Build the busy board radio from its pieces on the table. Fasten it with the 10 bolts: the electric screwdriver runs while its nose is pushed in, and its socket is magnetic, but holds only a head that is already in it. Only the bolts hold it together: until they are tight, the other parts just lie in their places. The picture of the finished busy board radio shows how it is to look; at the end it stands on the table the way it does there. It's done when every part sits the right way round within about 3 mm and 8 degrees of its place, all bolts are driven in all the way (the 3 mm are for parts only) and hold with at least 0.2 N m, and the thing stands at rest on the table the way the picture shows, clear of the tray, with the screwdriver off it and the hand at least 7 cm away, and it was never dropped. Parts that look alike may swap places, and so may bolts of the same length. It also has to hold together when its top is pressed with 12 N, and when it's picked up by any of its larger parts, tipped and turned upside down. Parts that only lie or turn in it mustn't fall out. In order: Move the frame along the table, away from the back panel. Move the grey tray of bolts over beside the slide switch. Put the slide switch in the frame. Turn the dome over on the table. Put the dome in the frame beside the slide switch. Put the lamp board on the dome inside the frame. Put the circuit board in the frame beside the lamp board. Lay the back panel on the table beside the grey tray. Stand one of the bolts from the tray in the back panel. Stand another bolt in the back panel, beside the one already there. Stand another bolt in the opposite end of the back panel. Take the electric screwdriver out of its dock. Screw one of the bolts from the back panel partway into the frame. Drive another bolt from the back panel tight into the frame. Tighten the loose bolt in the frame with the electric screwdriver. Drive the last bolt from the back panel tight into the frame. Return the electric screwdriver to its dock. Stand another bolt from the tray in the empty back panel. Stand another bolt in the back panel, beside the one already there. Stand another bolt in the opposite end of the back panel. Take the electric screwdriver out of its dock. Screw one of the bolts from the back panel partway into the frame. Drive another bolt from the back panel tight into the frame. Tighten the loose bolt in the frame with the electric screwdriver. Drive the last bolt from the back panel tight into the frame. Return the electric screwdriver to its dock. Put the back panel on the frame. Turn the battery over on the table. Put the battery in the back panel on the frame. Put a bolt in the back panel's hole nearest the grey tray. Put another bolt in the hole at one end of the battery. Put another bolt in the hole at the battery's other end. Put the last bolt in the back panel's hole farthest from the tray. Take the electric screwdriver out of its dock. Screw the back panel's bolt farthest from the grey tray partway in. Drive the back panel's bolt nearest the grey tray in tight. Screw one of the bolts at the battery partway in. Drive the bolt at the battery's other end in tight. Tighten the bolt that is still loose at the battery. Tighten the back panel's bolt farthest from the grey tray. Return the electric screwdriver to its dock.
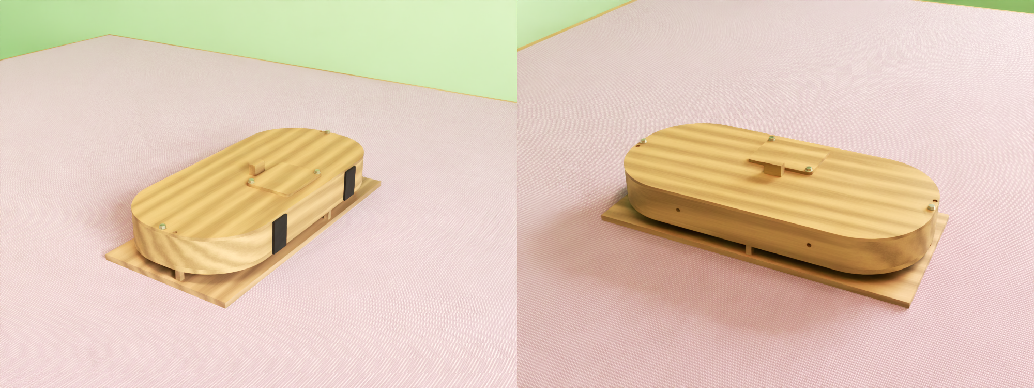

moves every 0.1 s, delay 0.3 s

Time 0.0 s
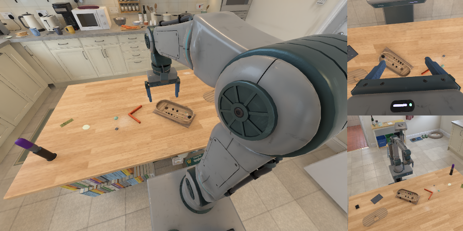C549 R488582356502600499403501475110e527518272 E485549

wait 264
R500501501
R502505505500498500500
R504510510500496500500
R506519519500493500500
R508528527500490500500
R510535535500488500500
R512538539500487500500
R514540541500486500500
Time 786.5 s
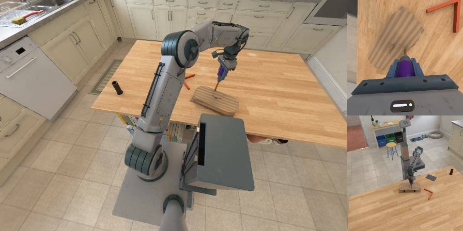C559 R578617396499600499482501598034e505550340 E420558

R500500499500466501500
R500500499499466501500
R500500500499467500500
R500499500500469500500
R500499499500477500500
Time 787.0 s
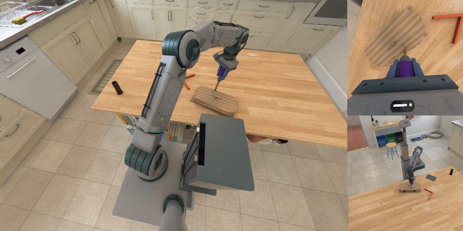C559 R577618398500600499445501584034e507548338 E420558

R500499499500488500500
hold
hold
hold
hold
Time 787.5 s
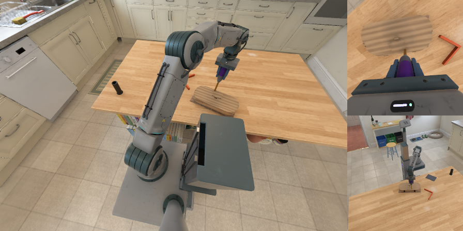C559 R576618399501600498417501556034e508548337 E420558

hold
hold
hold
R500501500
R500502500
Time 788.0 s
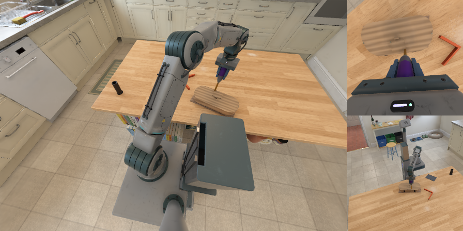C559 R576618399501600498417501556034e508548337 E420558

R500503500
R500504500
R500504499
R500504499
hold
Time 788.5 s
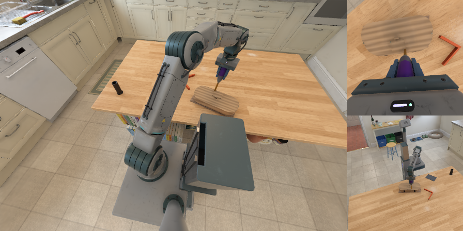C559 R576618399501600498417501556034e509548337 E420558

R500503500
hold
hold
R499504500
hold
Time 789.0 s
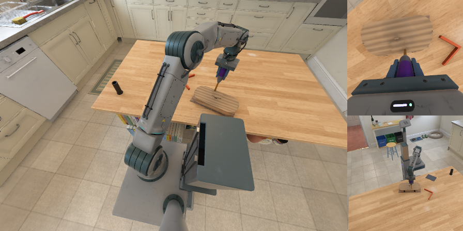C559 R576618399501600499417501556034e509548337 E420558

hold
hold
R500504500
hold
hold
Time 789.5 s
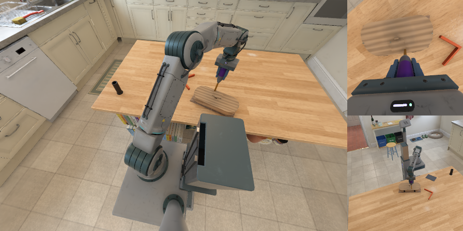C559 R576619399501600498417502556034e508548337 E420558

hold
hold
hold
hold
R500504500
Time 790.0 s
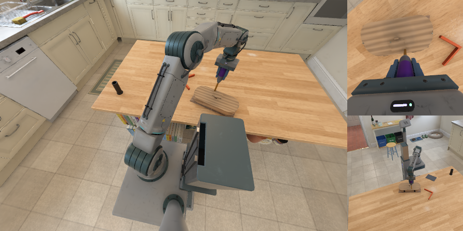C559 R576619399501600498417502556034e508548337 E420558

hold
hold
hold
hold
hold
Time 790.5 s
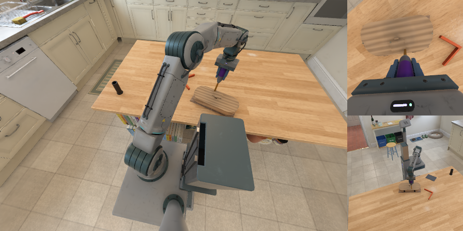C559 R576619399501600498417502556034e509548337 E420558

hold
hold
hold
hold
hold
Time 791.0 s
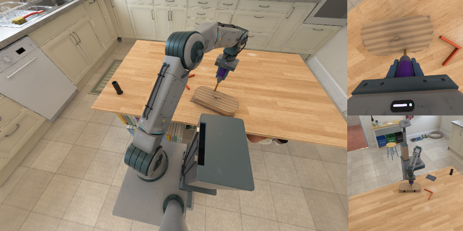C559 R576619399501600498417501556034e509548337 E420558

hold
hold
hold
hold
hold
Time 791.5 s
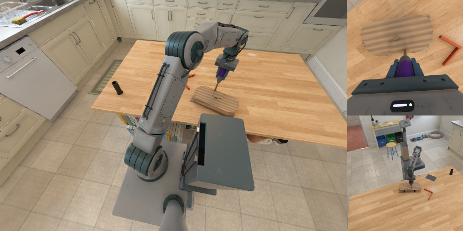C559 R576619399501600498417501556034e509548337 E420558

R499502500
R500500500
R501499499501500501500
R503500496503500504500
R506500493507500506500
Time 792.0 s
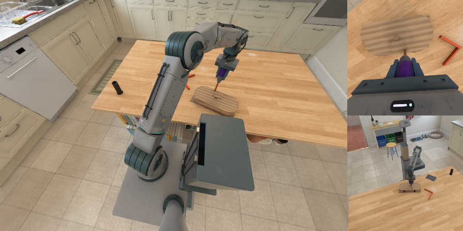C559 R576619399501600498417502556034e508548337 E420558

R508500490509500508500
R509501490510500509500
R509502490509500509500
R507501492507500507500
R504499495
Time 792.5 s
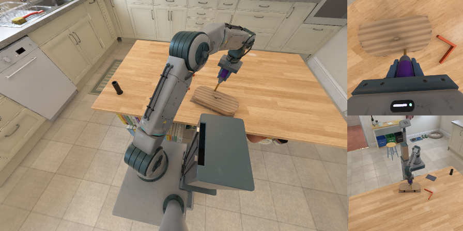C559 R579618396493599507418490556034e513546333 E420558

R501496498
R500491499499500499500
R502488497498500498500
R505487495498501498500
R510487490497501497500
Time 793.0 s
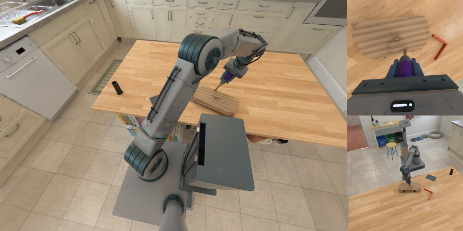C559 R582619393483597517419477554034e518546328 E420558

R517483482496500496500
R525483474495500495500
R531489467494500495500
R535497463494500495500
R534501463494500495500
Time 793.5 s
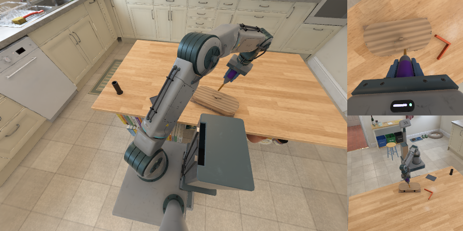C559 R586613389488599512419483555034e518545327 E420558

R531501466494501495500
R526501473495501495500
R520500479496500496500
R513499486
R508499492499500499500
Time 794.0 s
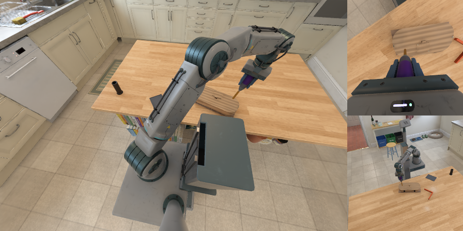C559 R602611372496600502418496557034e523547325 E420558

hold
hold
hold
hold
hold
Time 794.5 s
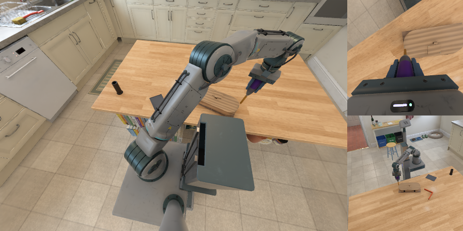C559 R609611365500600498418501557034e526548324 E420558

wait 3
R499502499
R498506498
R498511497
R498513497
R499512497
R499508499
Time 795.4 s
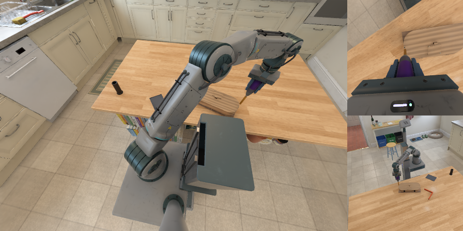C559 R608612365500600498418501557034e526548324 E420558

R500504499
R500502500500501500500
R500501500500509500500
R500500500500518500500
R500500500500526500500
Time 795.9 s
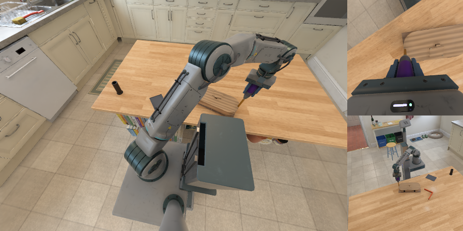C559 R608618364500600498418501557034e525548324 E420558

R499500500500531500500
R499500500499534500500
R499500499500534500500
R500500499500534500500
R500501499500534500500
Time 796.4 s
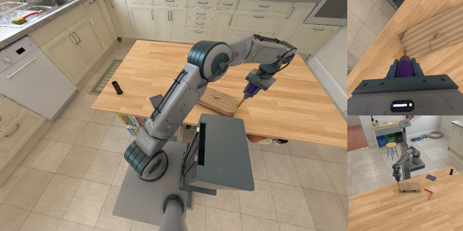C559 R609618363500600498442501581034e525549326 E420558

R500501500499534500500
R500500500500531500500
R500500500500511500500
R500500500500488500500
R500501500500472500500
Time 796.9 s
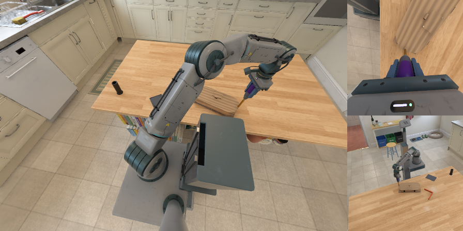C559 R609618360499600499505502600034e523551330 E420558

R500501500500467500500
R500501500500466500500
R500502500500466500500
R500502500500467500500
R500501500500471500500
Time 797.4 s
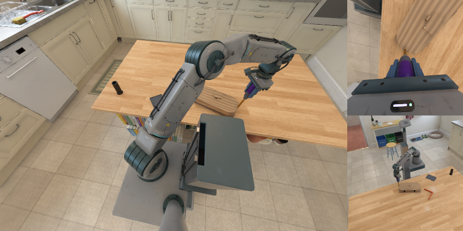C559 R609618361499600498481502598034e523550328 E420558

R499501500500481501500
R499499500
hold
hold
hold
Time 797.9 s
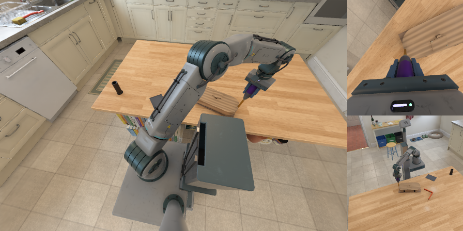C559 R609619363501600498435502576034e524549325 E420558

hold
hold
hold
R500500499
R500501499
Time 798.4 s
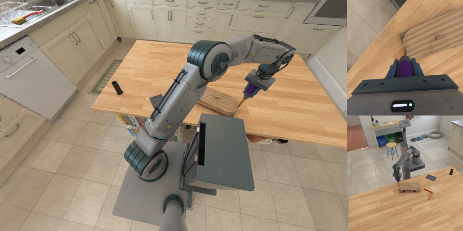C559 R608619363500600498434502575034e525549325 E420558

R500502499
R500504499
hold
R500504499
hold
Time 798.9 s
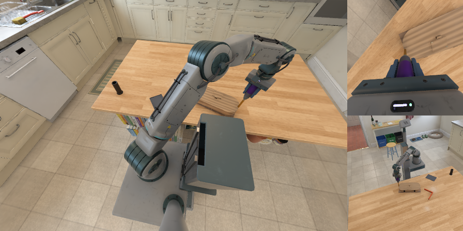C559 R609619363500600498434501575034e525549325 E420558

hold
hold
R500504500
hold
hold
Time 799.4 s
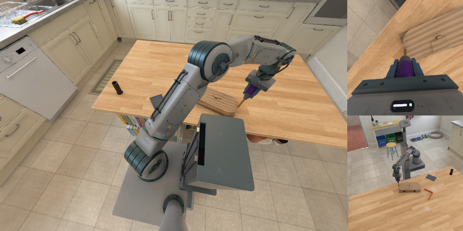C559 R609619363500600499434501575034e525549325 E420558

hold
R500504499
hold
hold
hold
